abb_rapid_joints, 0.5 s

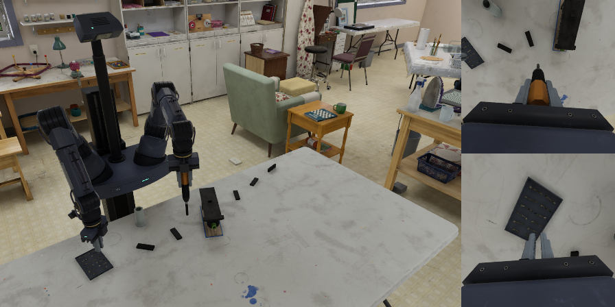R joints -2 42 -16 108 -19 29 -35, 443 -261 83, 0 0 -100, -66 75 0, 10. L joints -32 49 -23 54 -3 84 -9, 581 66 336, -1 1 -100, 43 90 0, 28. Torso joints 548. Base. Camera 1545 -437 1081, -70 52 -50, 59 81 1
T_ROB_R: MoveAbsJ [-2.3,41.8,-15.9,107.5,-19.0,29.4,-34.8], vmax, fine, tool0;
T_ROB_R: g_MoveTo 9.7;
T_ROB_L: MoveAbsJ [-31.6,49.5,-22.6,53.9,-2.5,84.3,-9.2], vmax, fine, tool0;
T_ROB_L: g_MoveTo 28.2;
Set_torso [547.7];
Set_base [0.0,0.0,0.0];

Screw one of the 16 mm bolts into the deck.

T_ROB_R: MoveAbsJ [-7.1,45.2,-24.2,103.9,-5.5,29.9,-7.1], vmax, fine, tool0;
T_ROB_R: g_MoveTo 9.9;
T_ROB_L: MoveAbsJ [-31.6,49.5,-22.6,53.8,-2.6,84.5,-9.2], vmax, fine, tool0;
T_ROB_L: g_MoveTo 0.0;
Set_base [-0.1,-0.2,0.0];
